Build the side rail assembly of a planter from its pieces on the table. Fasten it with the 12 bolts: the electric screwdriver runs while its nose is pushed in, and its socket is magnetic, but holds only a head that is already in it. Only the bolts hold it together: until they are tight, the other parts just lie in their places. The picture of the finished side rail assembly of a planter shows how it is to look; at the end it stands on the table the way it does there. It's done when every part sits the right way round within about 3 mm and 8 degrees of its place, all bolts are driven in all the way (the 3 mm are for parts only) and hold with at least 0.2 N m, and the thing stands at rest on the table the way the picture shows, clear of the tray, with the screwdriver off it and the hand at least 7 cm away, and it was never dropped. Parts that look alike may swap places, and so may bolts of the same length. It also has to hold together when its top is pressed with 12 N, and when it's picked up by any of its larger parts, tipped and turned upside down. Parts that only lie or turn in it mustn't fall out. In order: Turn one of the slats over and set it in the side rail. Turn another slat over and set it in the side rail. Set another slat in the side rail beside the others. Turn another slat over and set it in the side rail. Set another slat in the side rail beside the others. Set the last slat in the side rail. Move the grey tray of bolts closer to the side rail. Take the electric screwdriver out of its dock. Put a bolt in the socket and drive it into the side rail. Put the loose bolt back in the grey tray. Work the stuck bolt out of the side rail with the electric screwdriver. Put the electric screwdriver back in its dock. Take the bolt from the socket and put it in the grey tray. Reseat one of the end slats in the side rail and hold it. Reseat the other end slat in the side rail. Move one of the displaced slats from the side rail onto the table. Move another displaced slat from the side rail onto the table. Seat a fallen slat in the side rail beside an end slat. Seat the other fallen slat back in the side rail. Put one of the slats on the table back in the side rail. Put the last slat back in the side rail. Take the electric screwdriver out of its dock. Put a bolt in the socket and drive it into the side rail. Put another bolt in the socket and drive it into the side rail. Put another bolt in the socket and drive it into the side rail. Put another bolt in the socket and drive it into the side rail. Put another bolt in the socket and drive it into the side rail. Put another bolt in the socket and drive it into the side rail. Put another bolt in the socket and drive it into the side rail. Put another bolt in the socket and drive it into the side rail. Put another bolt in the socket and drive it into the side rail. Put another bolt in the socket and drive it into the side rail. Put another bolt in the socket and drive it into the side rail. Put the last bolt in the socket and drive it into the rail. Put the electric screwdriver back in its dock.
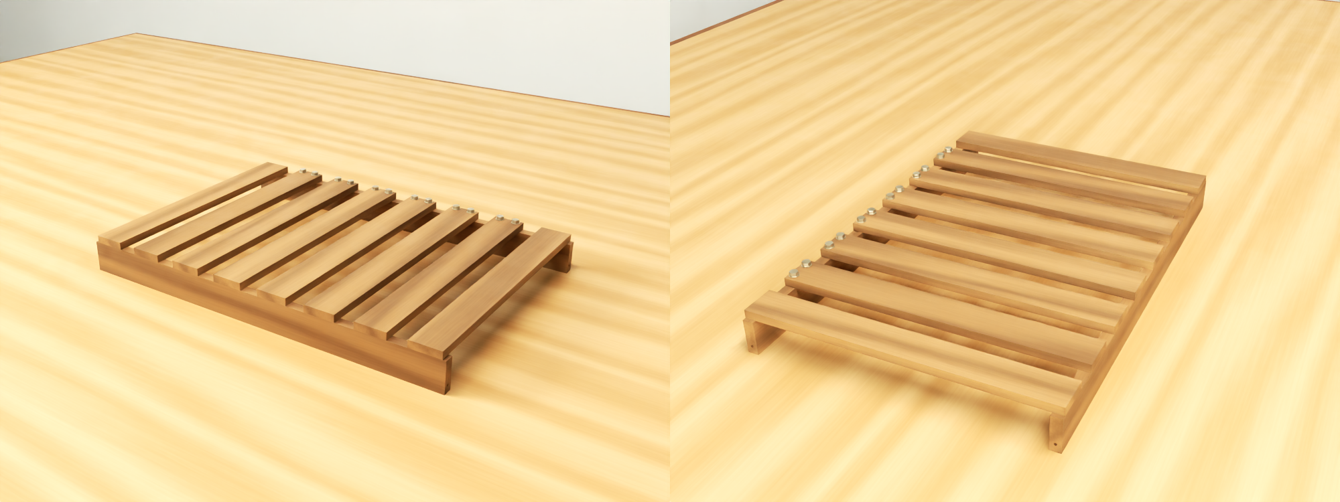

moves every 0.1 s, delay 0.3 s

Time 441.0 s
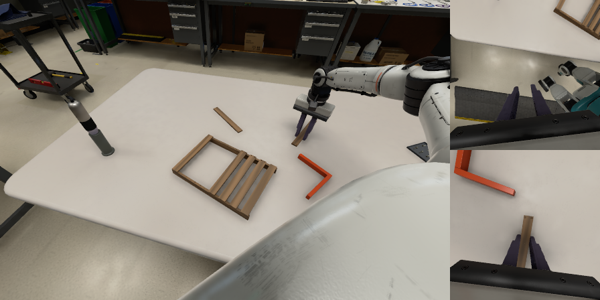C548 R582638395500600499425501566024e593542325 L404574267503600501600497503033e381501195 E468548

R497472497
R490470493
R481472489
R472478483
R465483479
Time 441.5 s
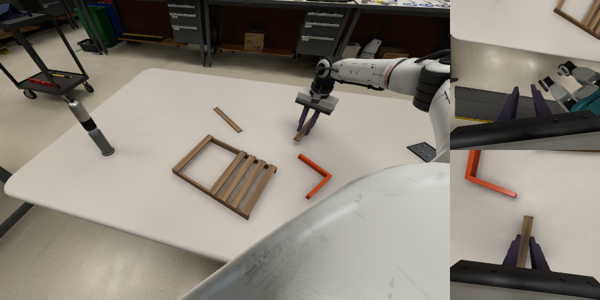C548 R581629395500600499425500566024e596539323 L404574266503600501600497503033e381501195 E468548

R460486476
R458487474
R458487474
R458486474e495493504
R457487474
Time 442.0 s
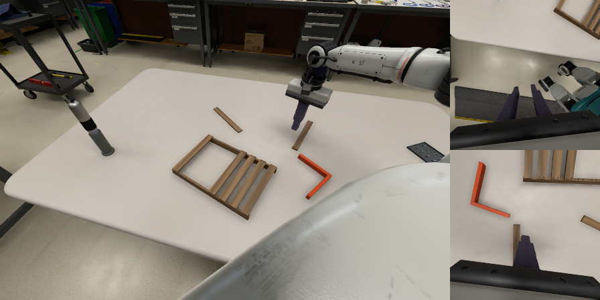C548 R565617385500600499425501566000e601535320 L404574267503600501600497503033e381501195 E468548

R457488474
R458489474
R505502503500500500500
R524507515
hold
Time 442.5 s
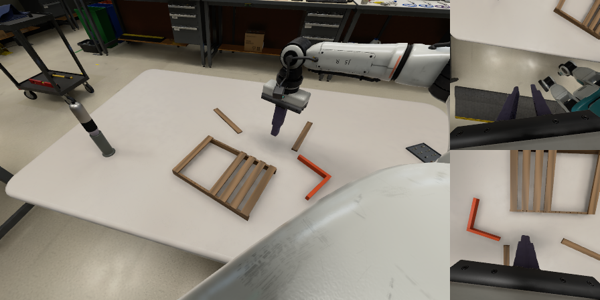C548 R543610368500600499425501566000e599532319 L404573264503600501600497502033e381500192 E468548

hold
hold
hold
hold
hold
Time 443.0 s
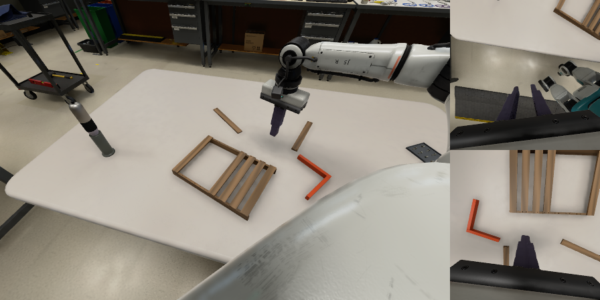C548 R543612372500600499425501566000e598534322 L404575266503600501600497503033e380501195 E468548

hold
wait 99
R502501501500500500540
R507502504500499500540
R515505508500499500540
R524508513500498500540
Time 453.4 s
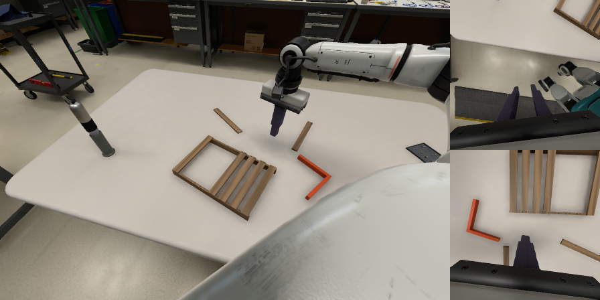C548 R543612372500600499425501566000e599534322 L404575267503600501600497503033e380501195 E468548

R532511517500497500539
R537512520500497500500
R539513521500497500500
R540515521500497500500
R538514520500497500500
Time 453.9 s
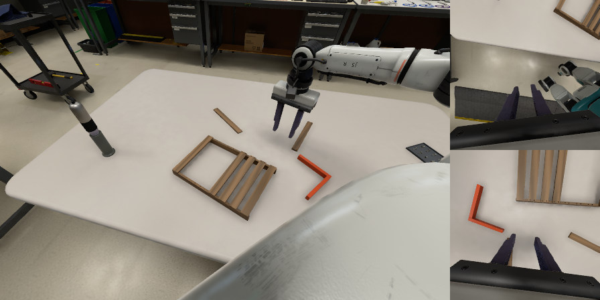C548 R553615377500600499423501564052e601536320 L404575267503600501600497503033e380501195 E468548

R534511518500497500500e497500502
R526508514501498500500
R519506509501498499500
R511503505
hold
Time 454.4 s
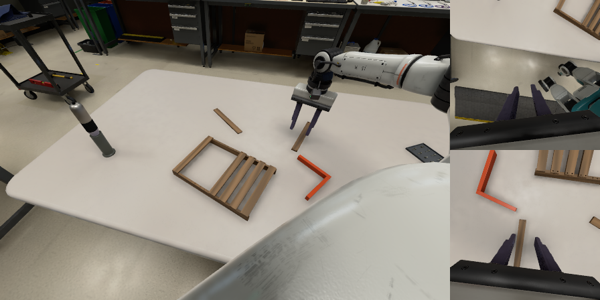C548 R577621385499600498419501559052e602536316 L404573264503600501600497502033e381500192 E468548

hold
R500500500
hold
hold
hold
hold
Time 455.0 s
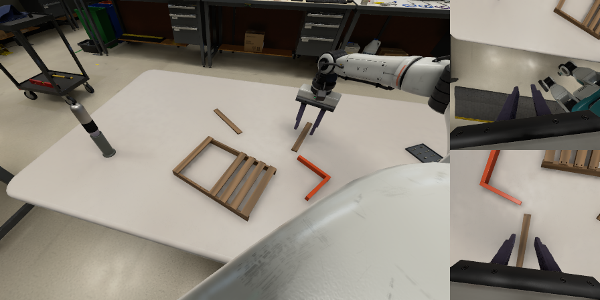C548 R581623387500600499418501558052e602537317 L404574264503600501600497502033e381500192 E468548

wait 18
R500501500500500500496
R500505500
R500511500
R500520499500500500506
R500527499
R500527498
R500522499
R500515500
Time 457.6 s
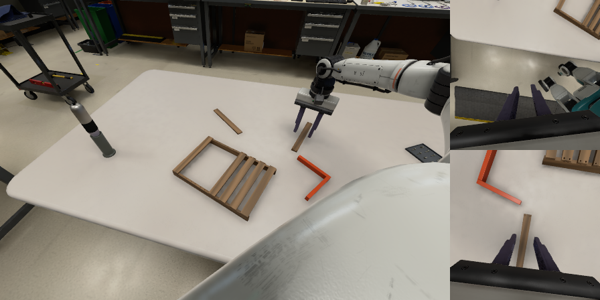C548 R580628387500600499418501558048e601538317 L404574264503600501600497502033e381500192 E468548

R500508500
R500504500
R500501500
hold
R500501500500500500460
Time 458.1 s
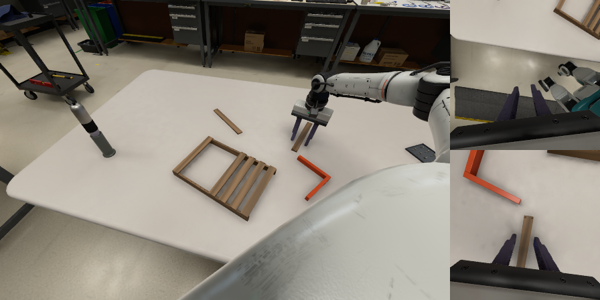C548 R581639386500600499418501558048e598542319 L404574264503600501600497502033e381500192 E468548

R500501500500500500460
R500501500500500500460
hold
R500501500499500500460
hold
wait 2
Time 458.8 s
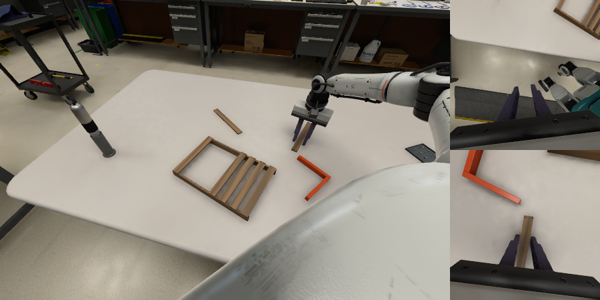C548 R580639387500600499418500558024e598542319 L404574264503600501600497502033e381500192 E468548

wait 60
R500497500
R501492500
R499482500
R498472499
R493468495
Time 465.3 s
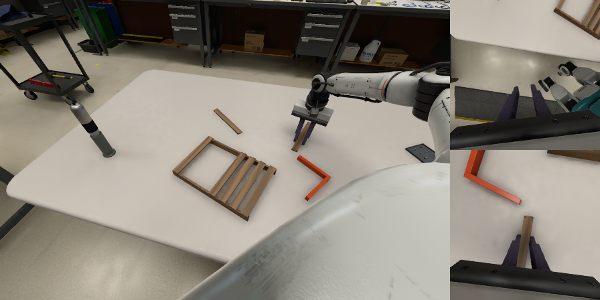C548 R581638386500600498418501558024e598542319 L404574264503600501600497502033e381500192 E468548

R484469490
R474474485
R464480480
R457484477
R454486476
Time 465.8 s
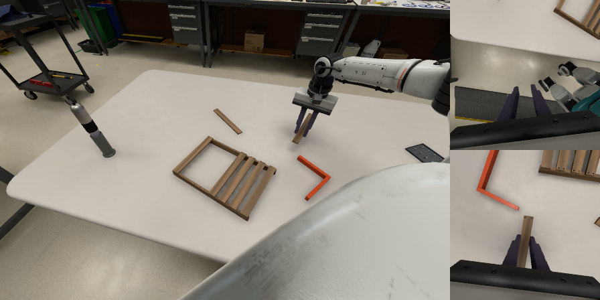C548 R575623384500600499418501558024e603538315 L404574264503600501600497502033e381500192 E468548

R454487475e494494505
R454486474
R454486473
R455486474
R455485476e483494512
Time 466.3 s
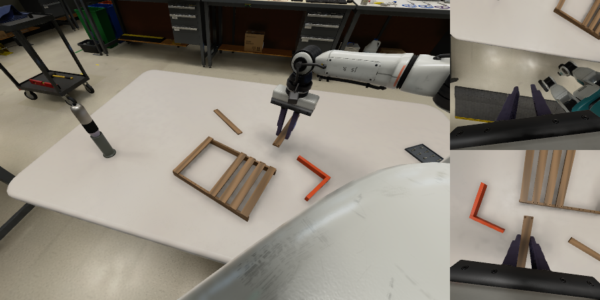C548 R552615371500600499419501558024e603536316 L404574264503600501600497502033e381500192 E468548

R454485476 Le501503500
R456487476e477493513
R460488477
R468489482
R479495487
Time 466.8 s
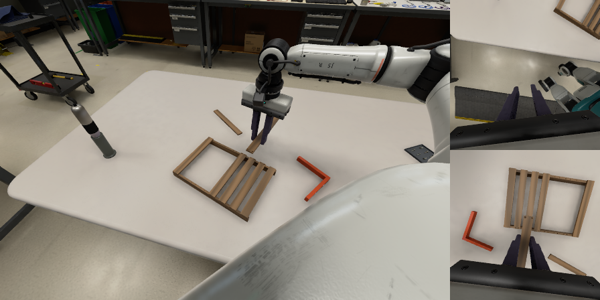C548 R526608357500600499418501558024e594534322 L404576264503600501600497502033e380500192 E468548

R487497493
hold
hold
hold
hold
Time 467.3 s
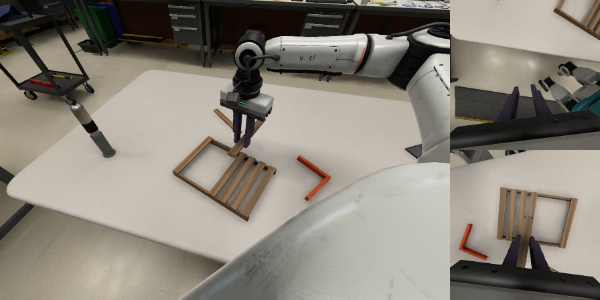C548 R514603350500600498418501558024e585531327 L404574264503600501600497502033e381500192 E468548

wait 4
R502500500501501500500 L500500501 B500500495
R506500500501502500500 L502500504500501500500 B500500487
R512500500500502500500 L505500509500503500500 B500500477
R516500500499503500500 L507500513500504500500 B500500469
R518500499499504500500 L508500515500504500500 B500500460
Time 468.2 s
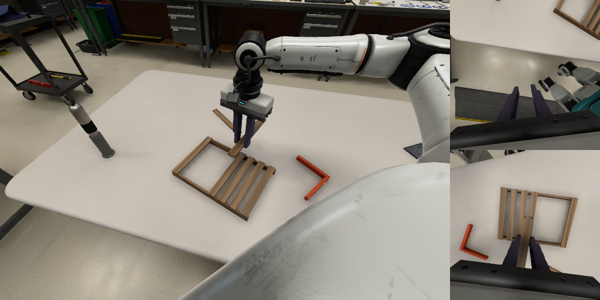C548 R515603350500600499419501559024e585531327 L405574264503600501600497502033e381500192 E468548

R518500498500504500500 L508500514500504500500 B500500452
R518500498500504500500 L507500513500503500500 B500500445
R516500498500504500500 L507500512500503500500 B500500438
R515500498500503500500 L507500511500503500500 B500500433
R514500499500502500500 L506500510501503500500 B500500428
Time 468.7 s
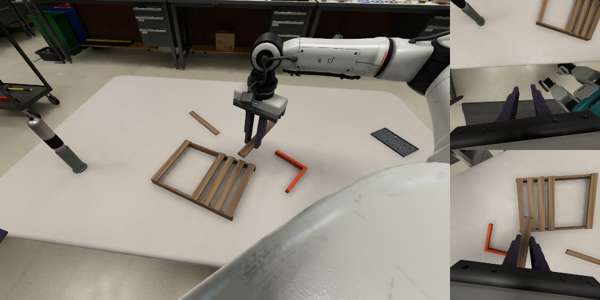C548 R524605349500600499424501565024e591533323 L408577272503600500600497494033e382500198 E468548

R511499499500502499500 L505500508501503500500 B500500424
R509499498500502499500 L504500507 B500500422
R507500499500502500500 L503500505500501500500 B500500421
R505500499 L503500503500501500500 B500500420
R503500499 L502500502 B500500420
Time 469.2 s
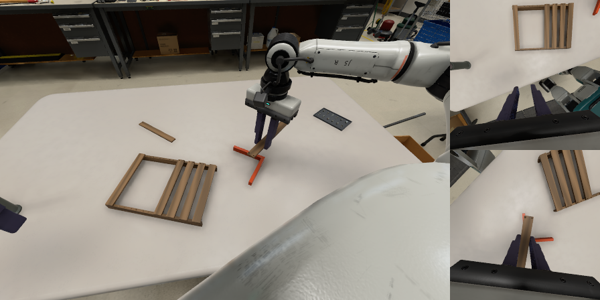C548 R537602346500600499428501569024e602532318 L417574276503600500599497488033e388497203 E468548

L500500500 B500500422
R498500500 L499500498 B500500425
R495500501 L498500497 B500500429
R493500501500499499500 L496500495500498500500 B500500434
R491500501500498500500 L495500493 B500500440
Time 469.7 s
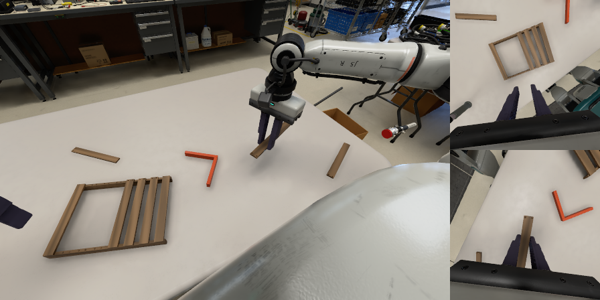C548 R535603350499600499428500569024e600533321 L414575280503600500599497488033e386497208 E468548

R489500501500497500500 L495500492501498500500 B500500447
R487500502500497500500 L494500490501497500500 B500500454
R485500502500497500500 L493500489500497500500 B500500462
R484500502500497500500 L493500488500497500500 B500500470
R483500501500496500500 L493500487500496500500 B500500479
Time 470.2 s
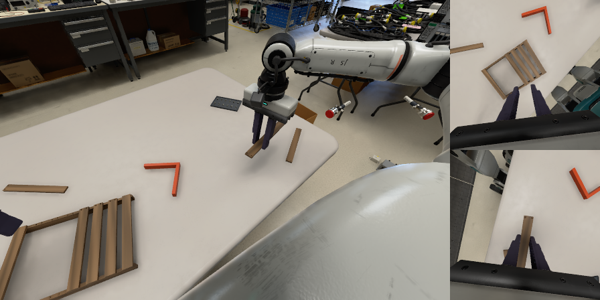C548 R530605350500600499426501567024e597535321 L411577276503600501600497491033e384500205 E468548

R482499501500496500500 L492500486500496500500 B500500489
R481499501501496500500e484495508 L492500486500496500500e499501485
R482500501501496500500 L493500487500496500500
R488500501 L496500491
R494500501 L498500495499499500500
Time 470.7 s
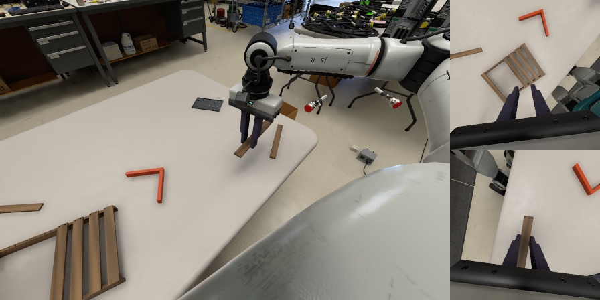C548 R517604352500600498420501560024e589533328 L406575268503600501600497500033e382501197 E468548

hold
R499500500500499500500
hold
hold
hold
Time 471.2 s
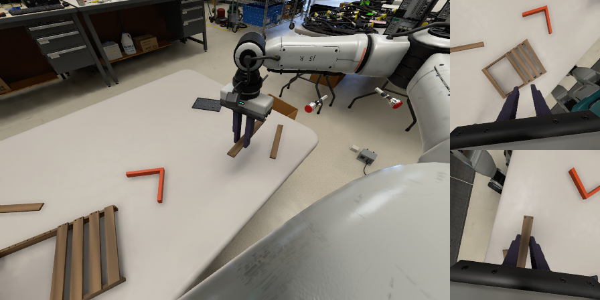C548 R512604353500600499418500557024e584532330 L404575264503600501600497504033e382501193 E468548

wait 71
R498500499499500501500 L501500501501500499519
R494499496498502504500 L503502503502502497500
R487496493495504507500 L507504507504504494500
R479493488491505512500 L511505512507507490500
R471490484488507517500 L515507516510509487500
R467488481485509520500 L518508519513510485500
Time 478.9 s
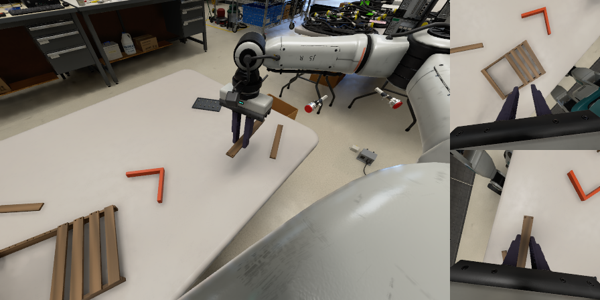C547 R511604352497600498418499558024e584532330 L405576265505600502600495502043e381502192 E468548

R465487480484509521500 L520508521514511484500
R464486479483509521500 L519507521515512484500
R464485479482509520500 L519506521517511484500
R465484479481508519500 L520506521518510484500
R466483479480507519500e502511499 L520506521518510485500
